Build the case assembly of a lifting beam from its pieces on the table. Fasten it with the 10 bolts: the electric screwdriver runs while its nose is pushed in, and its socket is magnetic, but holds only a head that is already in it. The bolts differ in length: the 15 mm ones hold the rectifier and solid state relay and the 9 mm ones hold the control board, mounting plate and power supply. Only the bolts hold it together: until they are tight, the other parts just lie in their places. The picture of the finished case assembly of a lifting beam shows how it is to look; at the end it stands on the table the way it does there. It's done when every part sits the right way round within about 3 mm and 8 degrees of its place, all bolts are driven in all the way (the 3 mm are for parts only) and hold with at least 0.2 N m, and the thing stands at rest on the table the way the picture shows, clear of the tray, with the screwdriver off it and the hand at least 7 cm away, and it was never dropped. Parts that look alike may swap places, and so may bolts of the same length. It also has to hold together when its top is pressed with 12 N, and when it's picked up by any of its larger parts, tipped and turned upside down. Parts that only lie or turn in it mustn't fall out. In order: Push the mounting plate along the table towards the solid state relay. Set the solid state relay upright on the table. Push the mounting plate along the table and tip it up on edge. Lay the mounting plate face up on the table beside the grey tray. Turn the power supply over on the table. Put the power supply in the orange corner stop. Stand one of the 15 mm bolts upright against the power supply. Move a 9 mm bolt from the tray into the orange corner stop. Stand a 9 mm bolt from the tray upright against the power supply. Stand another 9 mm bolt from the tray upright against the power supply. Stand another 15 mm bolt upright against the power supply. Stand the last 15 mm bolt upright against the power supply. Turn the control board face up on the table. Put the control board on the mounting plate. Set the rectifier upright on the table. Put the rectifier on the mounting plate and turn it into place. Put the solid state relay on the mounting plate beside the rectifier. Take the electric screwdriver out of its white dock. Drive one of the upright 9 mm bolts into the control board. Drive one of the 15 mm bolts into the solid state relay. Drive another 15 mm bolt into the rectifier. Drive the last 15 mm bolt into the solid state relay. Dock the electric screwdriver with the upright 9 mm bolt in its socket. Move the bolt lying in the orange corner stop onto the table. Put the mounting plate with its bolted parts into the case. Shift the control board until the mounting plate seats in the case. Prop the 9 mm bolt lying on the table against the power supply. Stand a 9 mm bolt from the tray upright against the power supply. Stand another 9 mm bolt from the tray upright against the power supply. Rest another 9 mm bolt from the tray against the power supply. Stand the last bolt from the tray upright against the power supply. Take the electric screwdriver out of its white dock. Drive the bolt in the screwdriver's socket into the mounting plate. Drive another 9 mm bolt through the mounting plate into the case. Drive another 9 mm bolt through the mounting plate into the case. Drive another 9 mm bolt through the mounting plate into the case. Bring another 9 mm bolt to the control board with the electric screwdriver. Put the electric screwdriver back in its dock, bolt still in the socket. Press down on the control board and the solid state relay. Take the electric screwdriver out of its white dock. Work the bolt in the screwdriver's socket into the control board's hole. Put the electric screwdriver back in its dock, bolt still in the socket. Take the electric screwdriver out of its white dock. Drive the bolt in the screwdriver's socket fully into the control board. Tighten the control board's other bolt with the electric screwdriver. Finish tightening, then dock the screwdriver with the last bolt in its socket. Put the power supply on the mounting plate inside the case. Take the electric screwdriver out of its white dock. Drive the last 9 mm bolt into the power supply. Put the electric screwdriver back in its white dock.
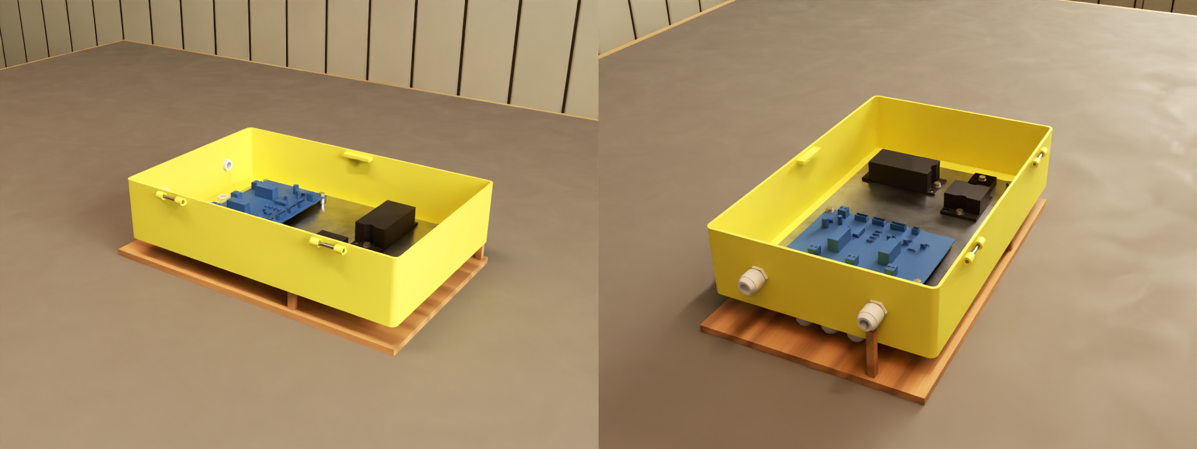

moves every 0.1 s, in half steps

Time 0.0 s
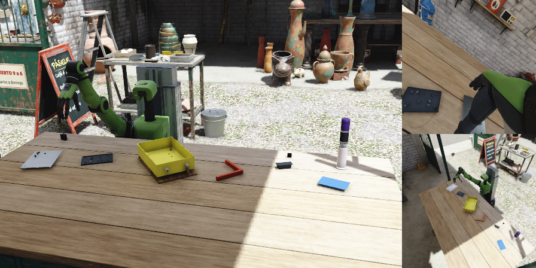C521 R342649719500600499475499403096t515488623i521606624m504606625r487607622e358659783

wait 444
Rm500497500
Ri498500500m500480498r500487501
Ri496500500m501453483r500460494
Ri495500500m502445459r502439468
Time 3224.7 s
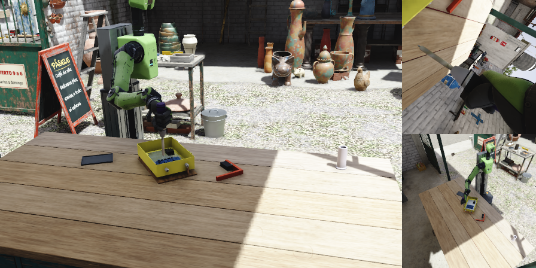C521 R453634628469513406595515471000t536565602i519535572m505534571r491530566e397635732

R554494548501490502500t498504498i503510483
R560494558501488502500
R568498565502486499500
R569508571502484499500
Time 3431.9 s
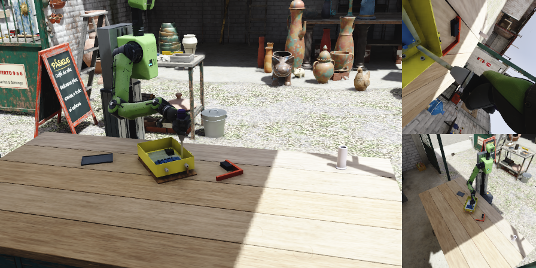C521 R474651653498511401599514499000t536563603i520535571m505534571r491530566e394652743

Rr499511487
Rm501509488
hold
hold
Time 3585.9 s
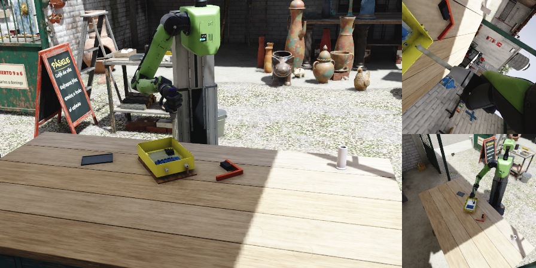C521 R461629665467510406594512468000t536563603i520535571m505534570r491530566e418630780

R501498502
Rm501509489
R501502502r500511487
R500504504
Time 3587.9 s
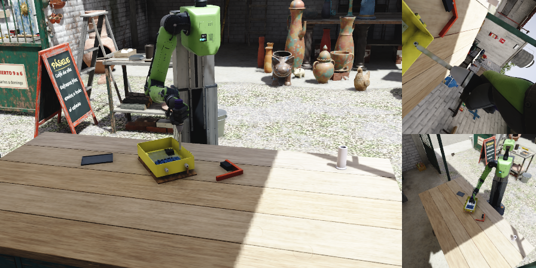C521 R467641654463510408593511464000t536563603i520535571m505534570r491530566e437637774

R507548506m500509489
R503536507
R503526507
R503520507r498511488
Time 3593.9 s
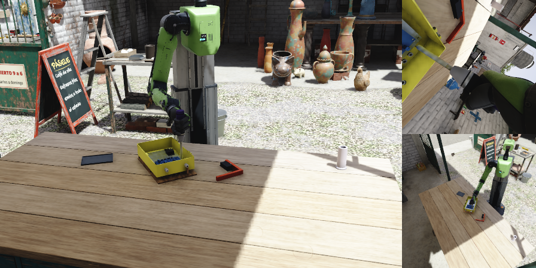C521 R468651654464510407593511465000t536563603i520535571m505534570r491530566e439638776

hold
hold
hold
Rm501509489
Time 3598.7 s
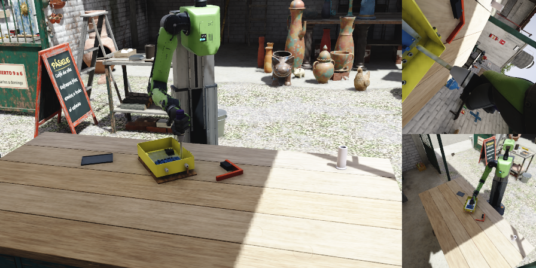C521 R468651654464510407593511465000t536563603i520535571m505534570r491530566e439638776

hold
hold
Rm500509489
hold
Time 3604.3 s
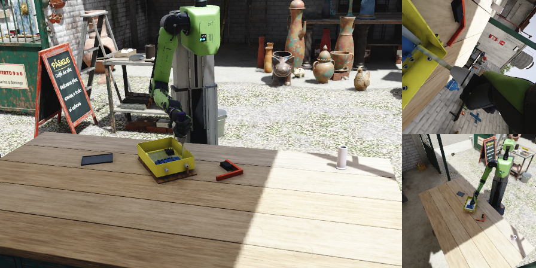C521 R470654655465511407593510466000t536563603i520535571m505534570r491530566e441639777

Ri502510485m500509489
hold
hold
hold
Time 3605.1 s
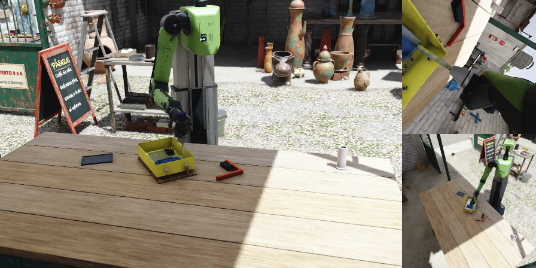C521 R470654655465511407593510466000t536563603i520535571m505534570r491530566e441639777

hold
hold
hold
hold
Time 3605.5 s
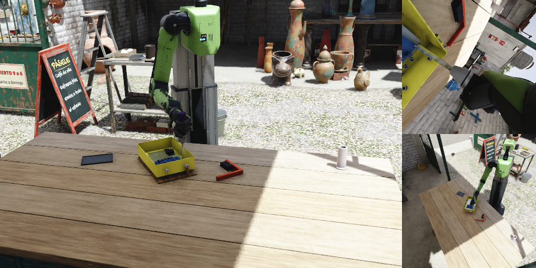C521 R470654655465510407593510466000t536563603i520535571m506534570r491530566e441639777

Rm500509489
hold
hold
hold
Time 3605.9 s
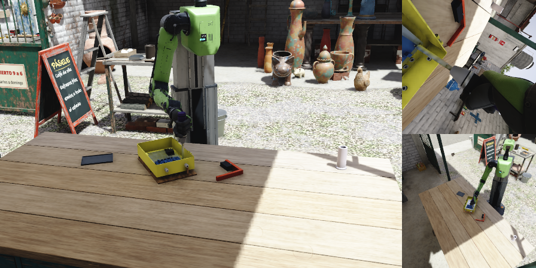C521 R470654655465511407593510466000t536563603i520535571m506534570r491530566e441639777

hold
hold
hold
hold
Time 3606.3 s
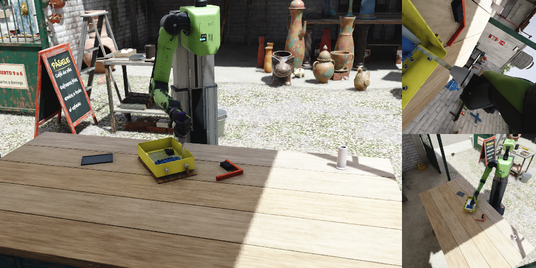C521 R470654655465511407593510466000t536563603i520535571m506534570r491530566e441639777

hold
Rm499509489
hold
hold
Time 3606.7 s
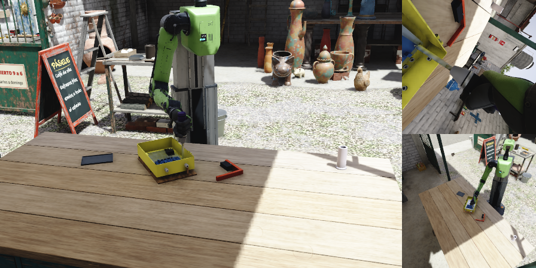C521 R470654655465510407593510466000t536563603i520535571m505534570r491530566e441639777

hold
Rm500509489
hold
hold
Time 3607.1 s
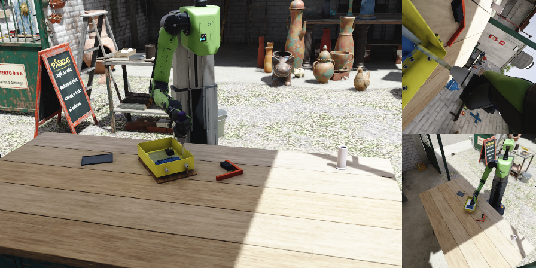C521 R470654655465511407593510466000t536563603i520535571m505534570r491530566e441639777

hold
hold
hold
hold
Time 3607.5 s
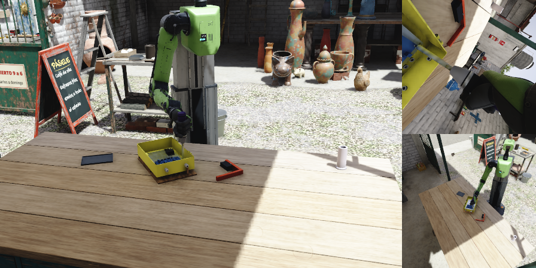C521 R470654655465511407593510466000t536563603i520535571m505534570r491530566e441639777

hold
hold
Ri501511485
hold
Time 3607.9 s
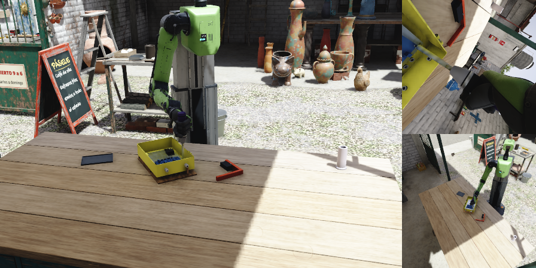C521 R470654655465511407593510466000t536563603i520535571m505534570r491530566e441639777

Rm501509489
hold
hold
hold
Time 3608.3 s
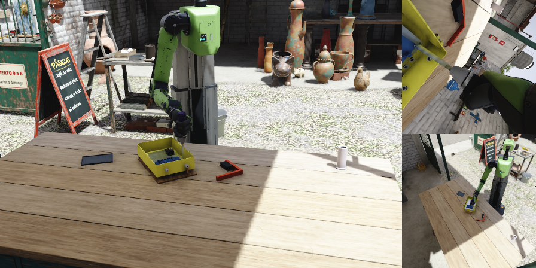C521 R470654655465511407593510466000t536563603i519535571m506534570r491530566e441639777

hold
hold
Rr499511488
hold
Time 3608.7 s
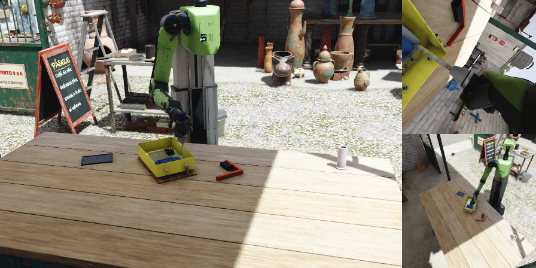C521 R470654655465511407593510466000t536563603i519535571m506534570r491530566e441639777

Rm500509488
Ri502510485
hold
hold
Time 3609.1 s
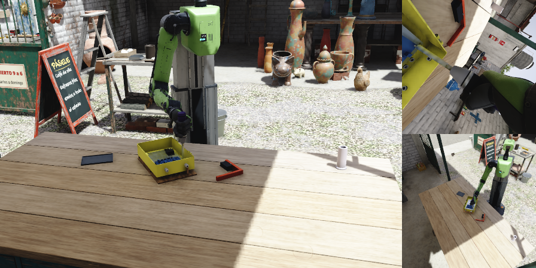C521 R470654655465510407593510466000t536563603i520535571m506534570r491531566e441639777

hold
hold
hold
Rr499510487
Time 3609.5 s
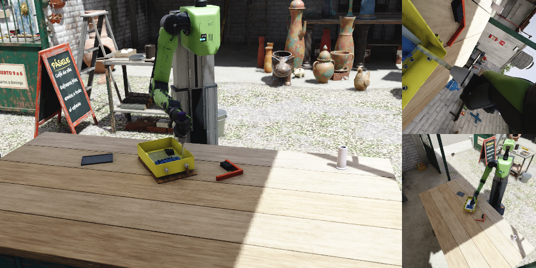C521 R470654655465511407593510466000t536563603i520535571m506534570r491531566e441639777

hold
Rm499509489
hold
Ri502511486
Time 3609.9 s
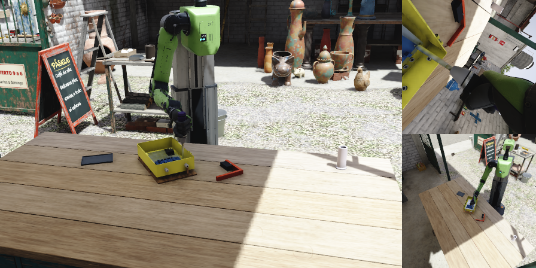C521 R470654655465510407593510466000t536563603i520535571m505534570r491530566e441639777

Rm500509489
hold
Rr500511487
hold
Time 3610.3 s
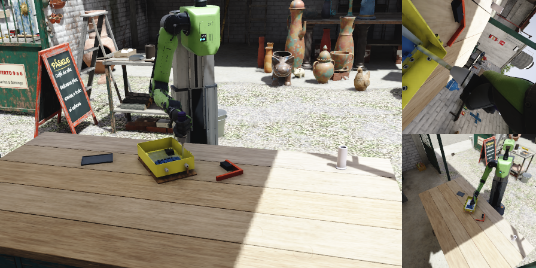C521 R470654655465511407593510466000t536563603i520535571m505534570r491530566e441639777

hold
hold
hold
hold
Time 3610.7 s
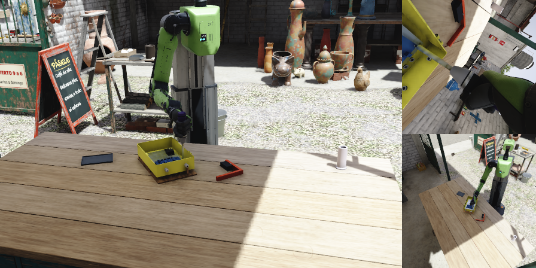C521 R470654655465511407593510466000t536563603i520535571m505534570r491531566e441639777

hold
hold
hold
hold
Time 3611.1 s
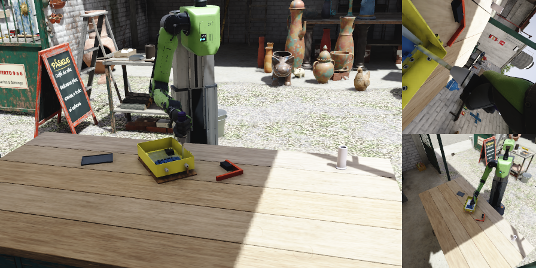C521 R470654655465511407593510466000t536563603i520535571m505534570r491531566e441639777

Rr499510487
Ri502510485m501509489
hold
hold
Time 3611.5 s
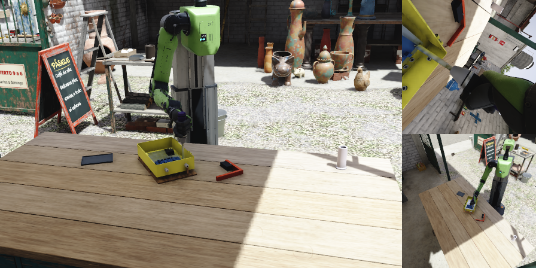C521 R470654655465511407593510466000t536563603i520535571m506534570r491530566e441639777

hold
Rm500509489
hold
hold
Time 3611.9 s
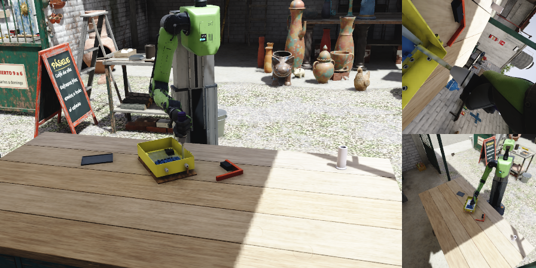C521 R470654655465511407593510466000t536563603i520535571m506534570r491530566e441639777

hold
hold
hold
hold
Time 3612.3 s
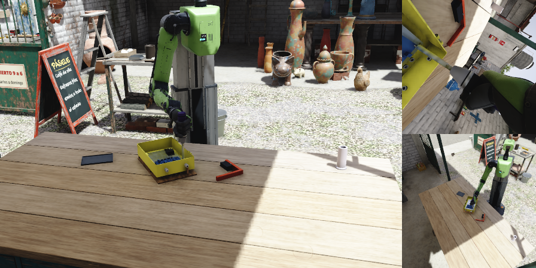C521 R470654655465510407593510466000t536563603i520535571m506534570r491530566e441639777

hold
R500500504m499509489r499510487
R500500504500500500500
R499500503
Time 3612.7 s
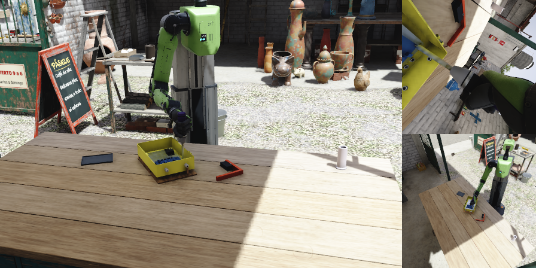C521 R470654656465510407593510466000t536563603i520535571m505534570r491530566e441639777

R501500502
hold
R502502504
Rm500509489
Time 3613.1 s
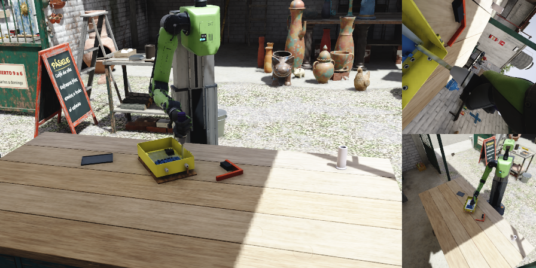C521 R470654655465510407593510466000t536563603i520535571m505534570r491530566e441639777

hold
hold
hold
hold
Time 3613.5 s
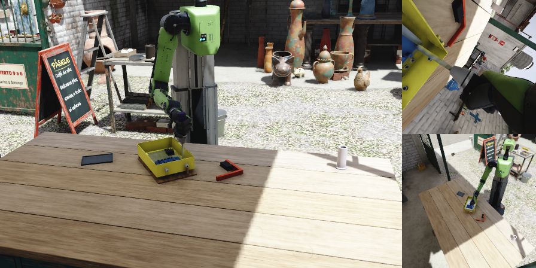C521 R470654656465510407593510466000t536563603i520535571m505534570r491530566e441639777

hold
hold
Rm501509489
hold
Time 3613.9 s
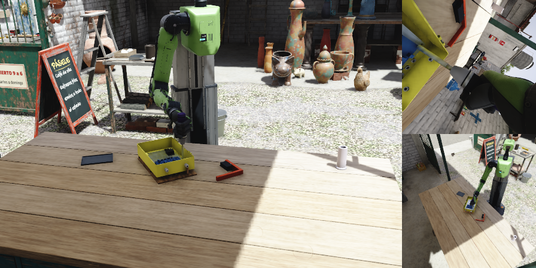C521 R470655655465510407593510466000t536563603i520535571m505534570r491530566e441639777

hold
hold
hold
hold
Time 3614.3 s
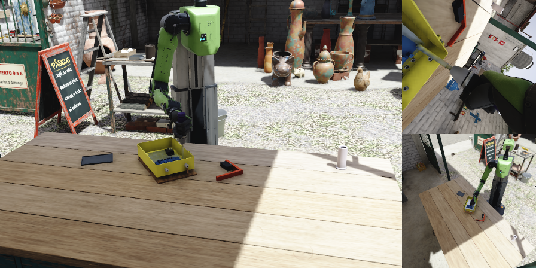C521 R470655655465510407593510466000t536563603i520535571m506534570r491530566e441639777

Rm500509489
hold
Ri501510485
R502498504
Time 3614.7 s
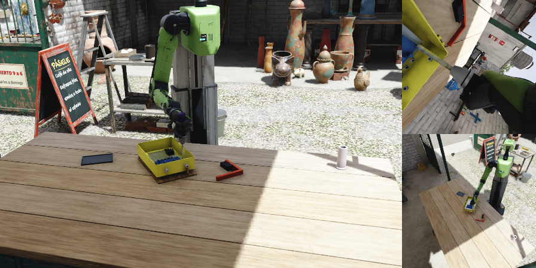C521 R470654655465510407593510466000t536563603i520535571m506534570r491530566e441639777

hold
Rm499509489
hold
hold
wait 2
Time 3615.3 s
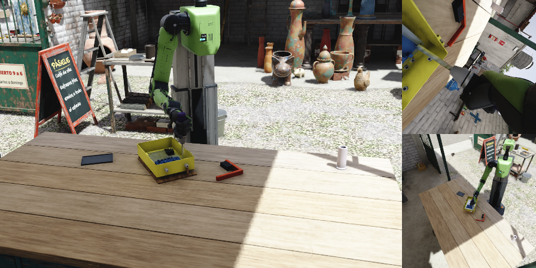C521 R470654655465510407593510466000t536563603i519535571m505534570r491530566e441639777

hold
Ri502510485
Rm500509489
R501500502
hold
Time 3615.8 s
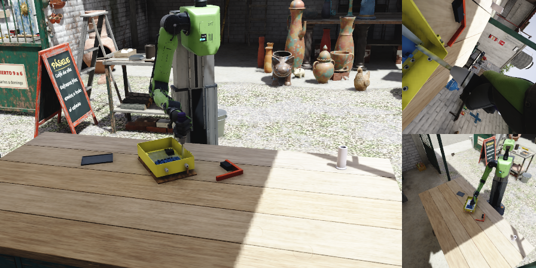C521 R470654655465510407593510466000t536563603i520535571m505534570r491530566e441639777

hold
Rr499511488
hold
Rm501509489
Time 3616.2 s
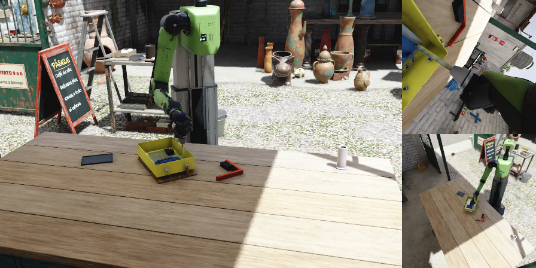C521 R470655655465510407593510466000t536563603i520535571m505534570r491531566e441639777

hold
hold
hold
hold
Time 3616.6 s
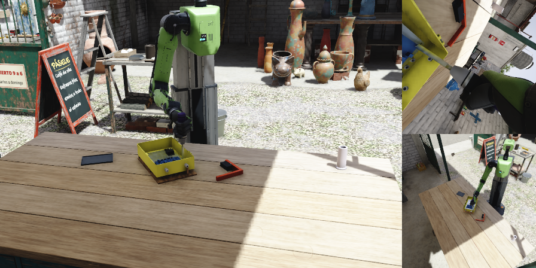C521 R470655655465510407593510466000t536563603i520535571m506534570r491531566e441639777

hold
Rm500509489r499510487
hold
hold
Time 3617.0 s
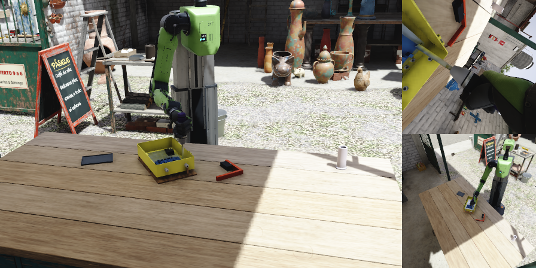C521 R470655655465510407593510466000t536563603i520535571m506534570r491531566e441639777

hold
hold
Rm499509489
hold
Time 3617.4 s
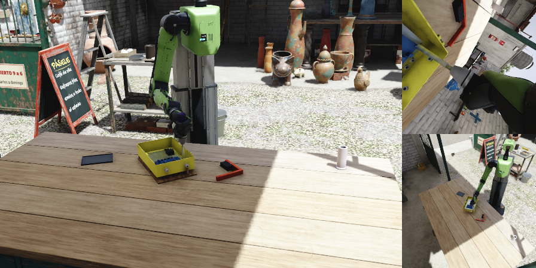C521 R470655655465510407593510466000t536563603i520535571m506534570r491531566e441639777

hold
hold
hold
hold
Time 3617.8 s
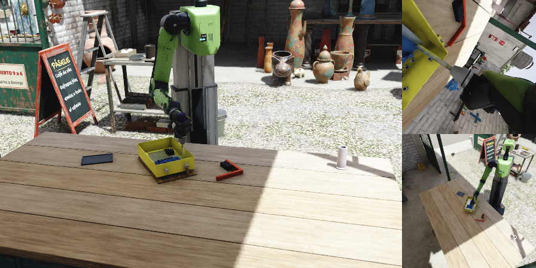C521 R470655655465510407593510466000t536563603i520535571m505534570r491531566e441639777

hold
hold
Rm500509489
hold
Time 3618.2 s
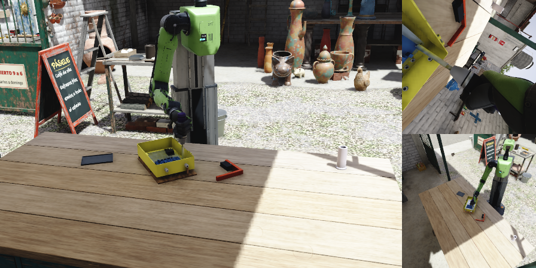C521 R470655655465510407593510466000t536563603i520535571m505534570r491531566e441639777

hold
hold
hold
hold
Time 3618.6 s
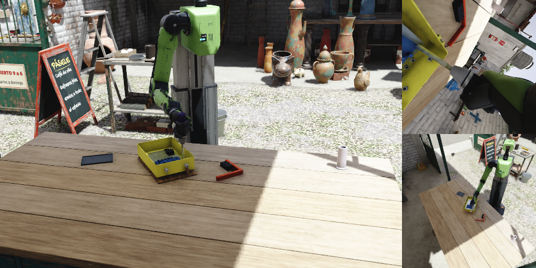C521 R470655655465510407593510466000t536563603i520535571m505534570r491531566e441639777

hold
Rm501509489
hold
hold
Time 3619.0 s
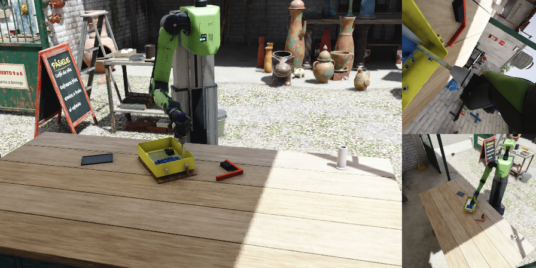C521 R470655655465510407593510466000t536563603i520535571m506534570r491531566e441639777

hold
hold
hold
Rm500509489
